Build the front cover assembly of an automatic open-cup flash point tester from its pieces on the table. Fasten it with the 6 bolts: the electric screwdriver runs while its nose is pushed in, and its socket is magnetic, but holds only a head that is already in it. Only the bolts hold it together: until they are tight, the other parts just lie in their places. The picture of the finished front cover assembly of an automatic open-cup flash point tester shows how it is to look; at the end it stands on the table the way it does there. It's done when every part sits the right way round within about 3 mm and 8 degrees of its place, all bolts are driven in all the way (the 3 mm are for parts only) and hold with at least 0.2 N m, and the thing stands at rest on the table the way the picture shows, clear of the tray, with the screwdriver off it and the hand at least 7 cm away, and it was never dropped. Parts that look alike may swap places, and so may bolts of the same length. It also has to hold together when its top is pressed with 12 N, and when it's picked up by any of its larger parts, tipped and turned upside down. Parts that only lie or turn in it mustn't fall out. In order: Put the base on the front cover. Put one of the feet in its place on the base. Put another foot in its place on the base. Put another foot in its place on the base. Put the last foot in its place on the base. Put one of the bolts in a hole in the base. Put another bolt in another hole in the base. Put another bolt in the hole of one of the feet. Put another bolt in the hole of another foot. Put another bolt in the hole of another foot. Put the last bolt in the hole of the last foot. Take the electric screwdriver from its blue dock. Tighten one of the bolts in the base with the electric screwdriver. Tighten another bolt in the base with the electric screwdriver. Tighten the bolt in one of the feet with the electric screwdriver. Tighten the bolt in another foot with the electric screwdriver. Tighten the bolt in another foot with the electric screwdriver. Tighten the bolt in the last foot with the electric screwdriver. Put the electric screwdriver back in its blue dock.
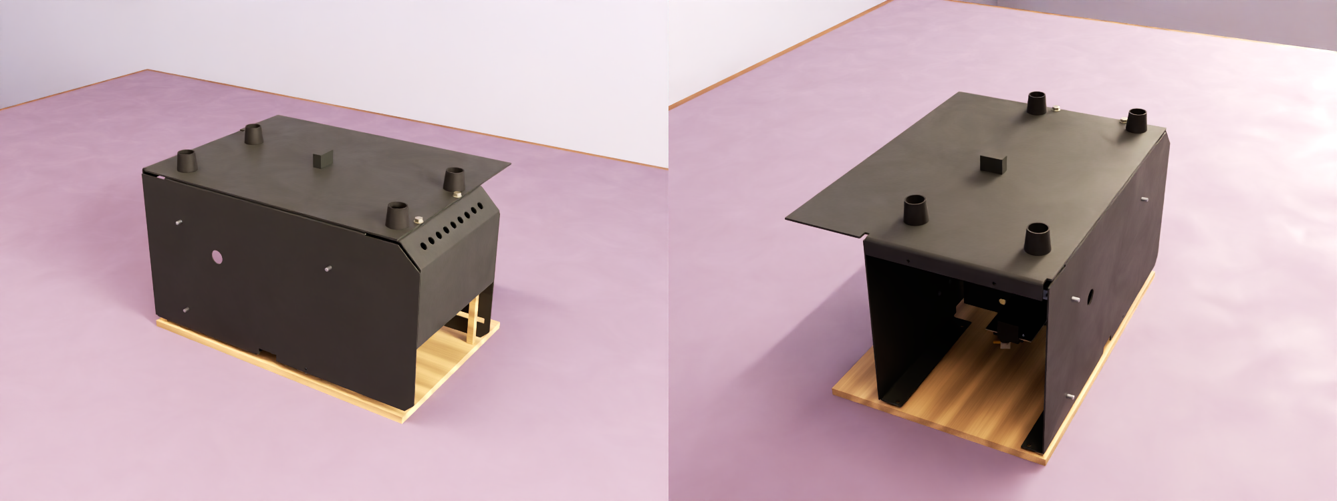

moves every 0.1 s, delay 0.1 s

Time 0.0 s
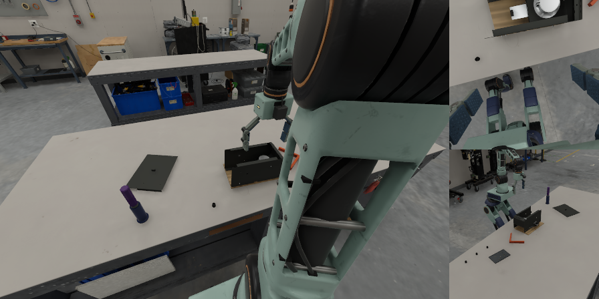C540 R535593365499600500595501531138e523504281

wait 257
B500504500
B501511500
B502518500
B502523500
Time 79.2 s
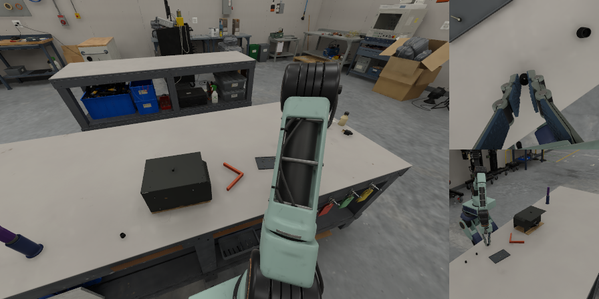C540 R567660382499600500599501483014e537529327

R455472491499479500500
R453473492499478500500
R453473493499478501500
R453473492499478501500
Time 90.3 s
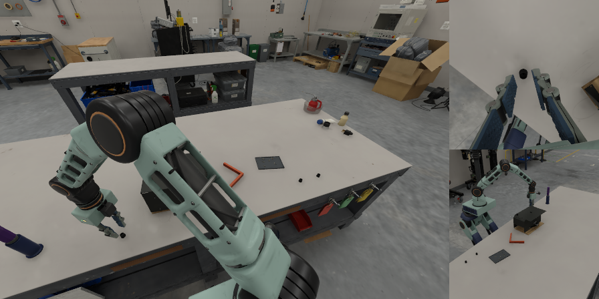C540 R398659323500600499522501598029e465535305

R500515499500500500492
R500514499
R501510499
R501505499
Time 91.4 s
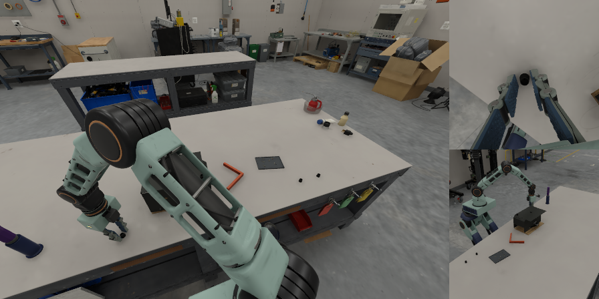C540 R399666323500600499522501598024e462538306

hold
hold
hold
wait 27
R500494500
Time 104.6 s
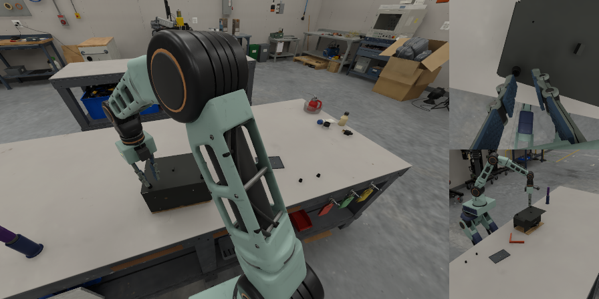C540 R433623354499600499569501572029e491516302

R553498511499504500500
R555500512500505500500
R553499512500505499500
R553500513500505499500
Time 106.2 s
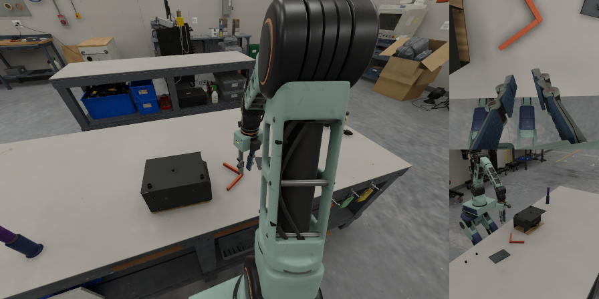C540 R524631373499600499586502550030e520510301

R549515513500504500500
R550516513500504500500
R552517512501505499500
R552517511501505499500
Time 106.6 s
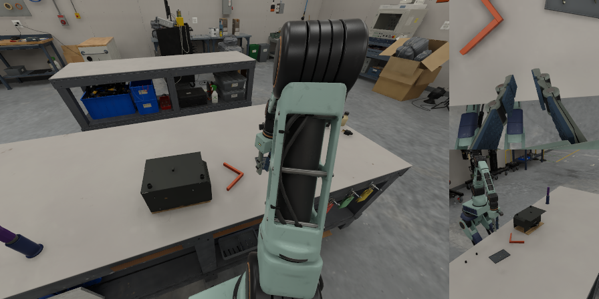C540 R549639378499600499590502544030e529516312

R552516510500505499500
R550516511500504499500
R551516513501504500500
R550515513501505500500
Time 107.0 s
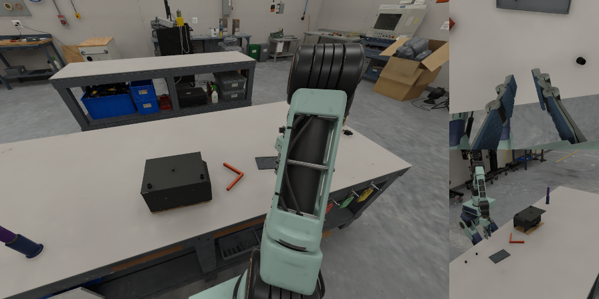C540 R568645382499600499592502539030e536522318

R550515512501505499500
R546514511501504499500
R542513510501503499500
R533513507501503499500
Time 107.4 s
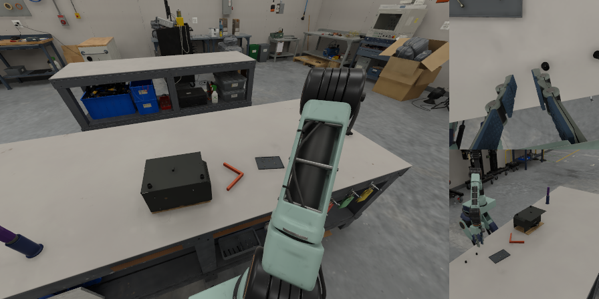C540 R589651387499600499595502532030e548532326

R523513504
R512513502
R505511501
R501506500500501500500
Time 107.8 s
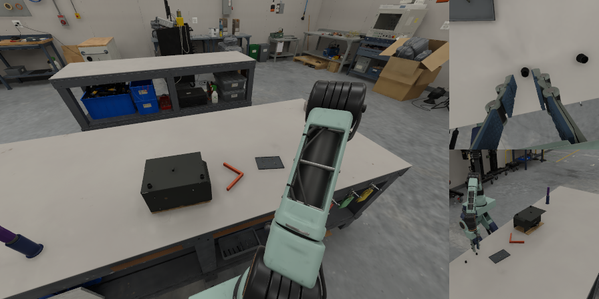C540 R598657389499600500595501530030e554539329

hold
hold
hold
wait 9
R500503500
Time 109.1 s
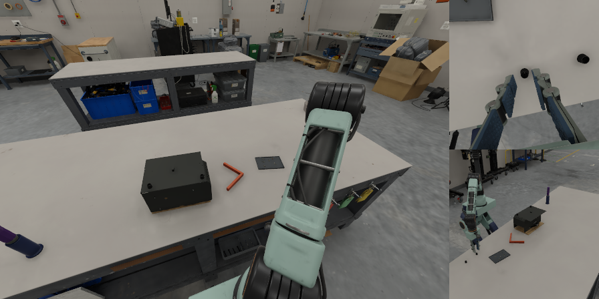C540 R598658389499600500596501529030e555540330

R500508500500500500497
R501513500
R501516500500500500494
R500515499
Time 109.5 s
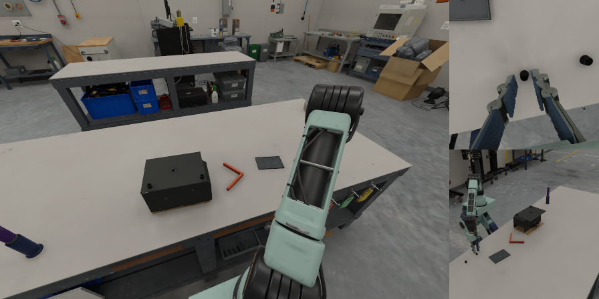C540 R598663389499600500596501529024e556542331

R500511500
R500506500
hold
hold
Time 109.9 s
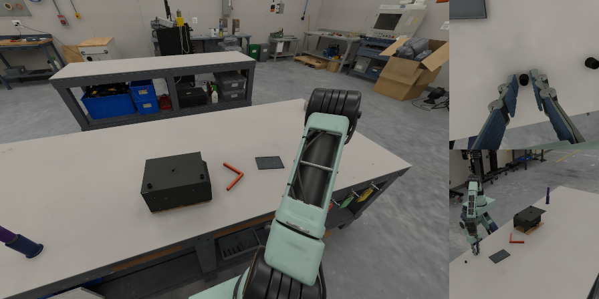C540 R598666388499600500596501529024e556544332

hold
hold
hold
R500500500500500500476
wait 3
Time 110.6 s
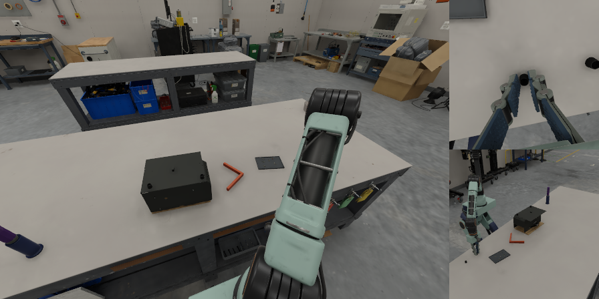C540 R598666389499600500596501529015e556544332

hold
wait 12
R500496500
R499490499
R491484498500497500500
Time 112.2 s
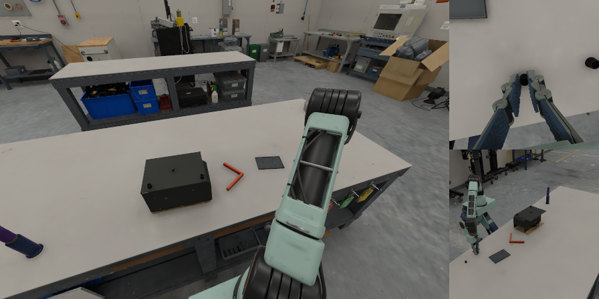C540 R598665388499600500596501529014e556543332

R480479498500493500500
R468477498500489500500
R457479497500485500500
R451481498500483500500
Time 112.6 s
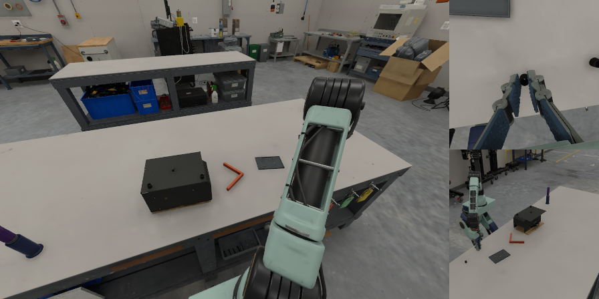C540 R590657388499600500592501538014e551536328

R450482499499483500500
R451482499499483500500
R450482497499483500500
R450481497499483500500
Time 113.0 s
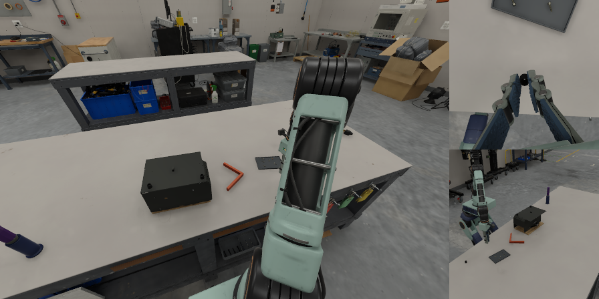C540 R569649387500600500579500561014e541526322

R450482499500483501500
R450482499500483501500
R451481497499483501500
R451480496499483500500
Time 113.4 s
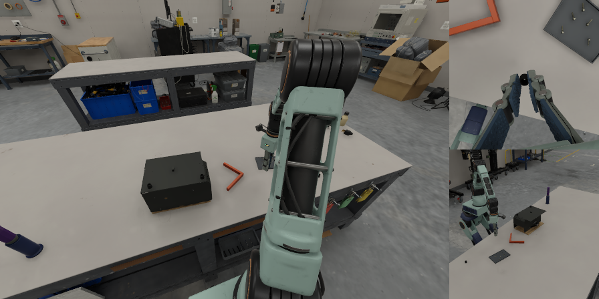C540 R544640387500600500558500581014e530518315

R451481497500483500500
R449481498500483501500
R450481499499483501500
R451480499499483500500
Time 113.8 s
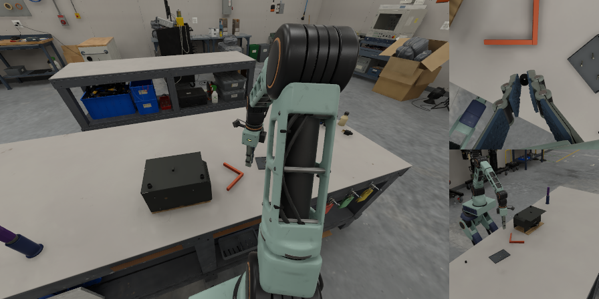C540 R526632386500600500539500592014e525515311

R451480499500483500500
R452482499500483501500
R454483499500483501500
R452484499500482500500
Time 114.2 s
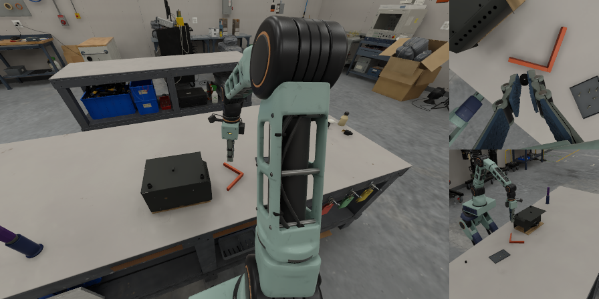C540 R502623386500600499510501599014e518514309

R451487498500482500500
R452492498500483500500
R455496499500484501500
R461501499500486501500
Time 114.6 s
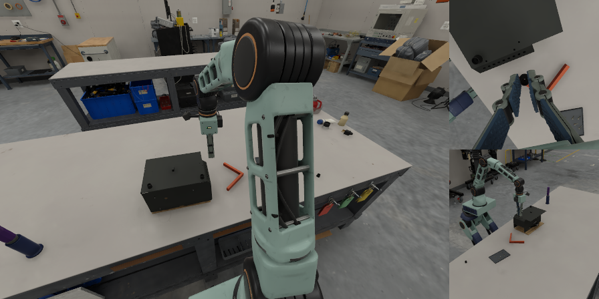C540 R483618385501600499487501599014e514515310

R470506499500490500500
R480510500500494500500
R492512500500497501500
R499509500
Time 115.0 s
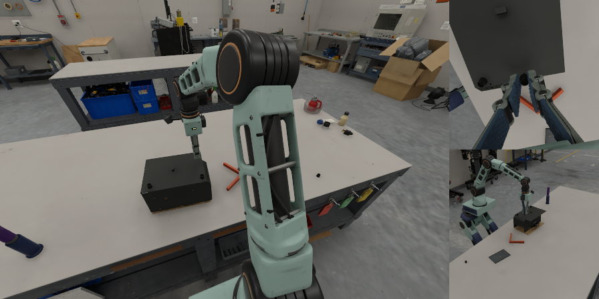C540 R469621385501600499471501596014e509519315

hold
R500501500
hold
R500500500
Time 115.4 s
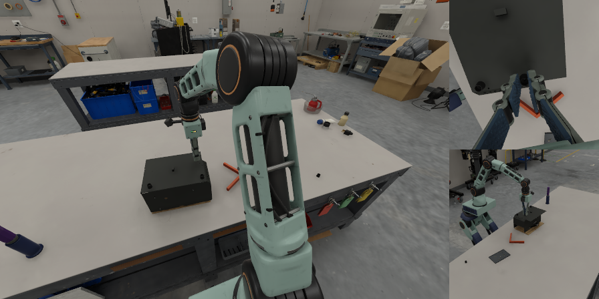C540 R469623385500600499470501595014e509519315

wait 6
R501503500
R504508499
R505511499
R504510500
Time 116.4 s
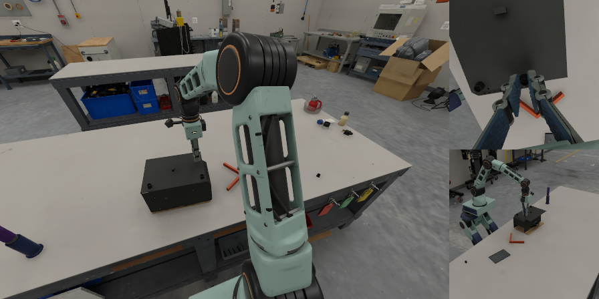C540 R470625385500600499470501595014e510519315

R502507500
R501504500
hold
hold
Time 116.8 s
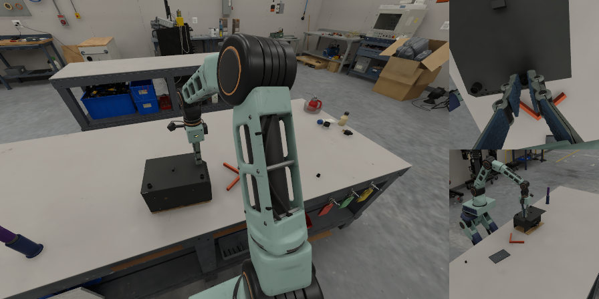C540 R471627385500600499470501595014e510519316

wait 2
R500500500
R501501500
hold
R500502500
hold
R500502499
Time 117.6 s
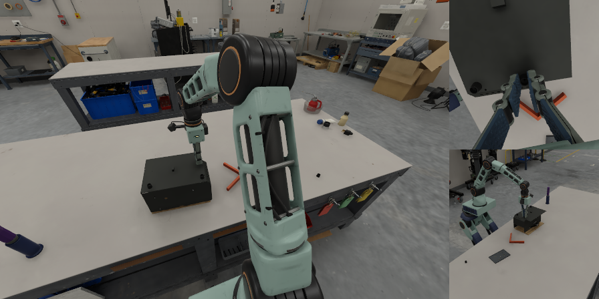C540 R471628385500600499470501595014e510519316

R500502500
R500500500
hold
hold
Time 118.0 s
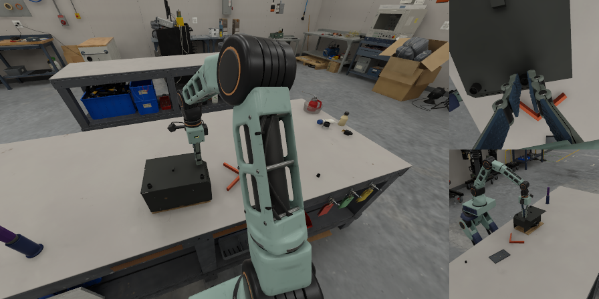C540 R471628385500600499470501595014e510519316

hold
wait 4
R500500500500500500515
R500500500500500500511
R500499500
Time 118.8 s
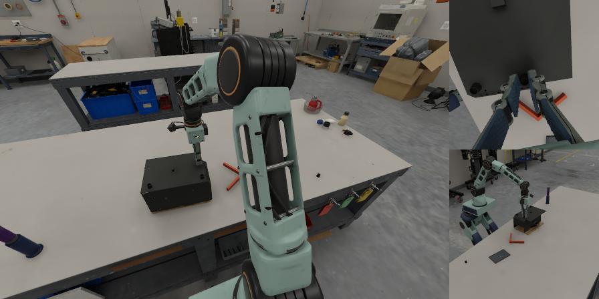C540 R471628385500600499470501595022e510519316

hold
hold
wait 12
R500495500
R501488500500500500504
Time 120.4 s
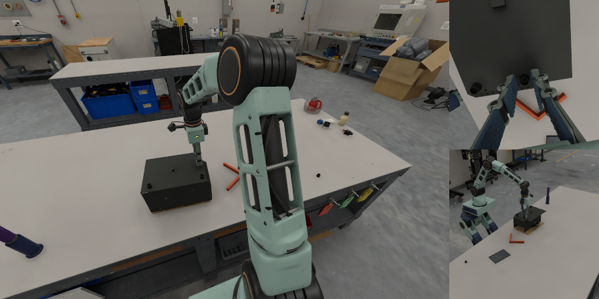C540 R471628385500600499470501595025e510519316

R512486501500503500500
R526489502500508500500
R540494504500512500500
R547499505500514500500
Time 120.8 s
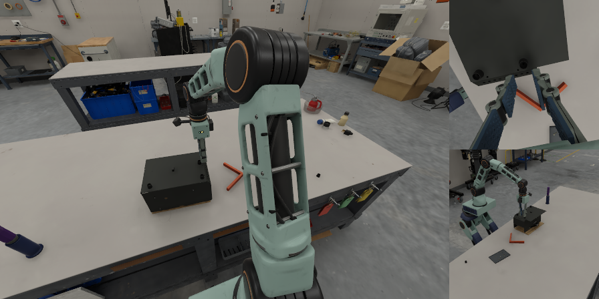C540 R481622386500600500480500598029e514516312

R551504506499515500500
R550508505499514500500
R550511504500515500500
R550512504500515499500
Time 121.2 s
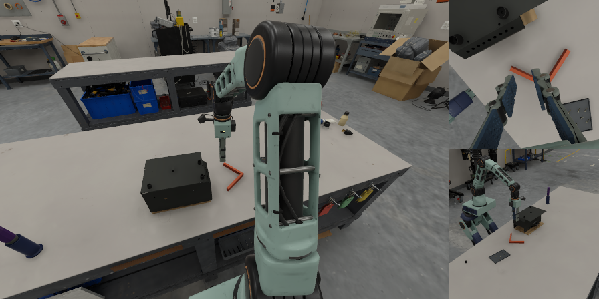C540 R500625387499600499500501600029e519515311

R550511505500515499500
R548510507500514500500
R551511506500515500500
R552514505500515499500
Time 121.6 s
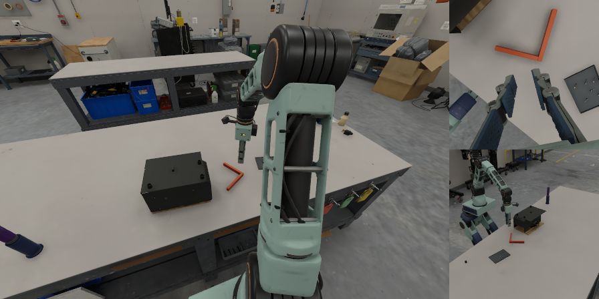C540 R525630389499600499525501597029e526517313

R552513504500515499500
R552511503501514500500
R553511504501514500500
R553512505500515499500
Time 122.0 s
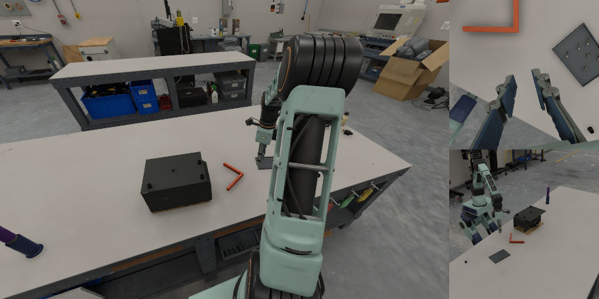C540 R548636391499600499546501589029e534520317

R550513506500515499500
R550513505500515500500
R550513504500514500500
R550515505501514499500
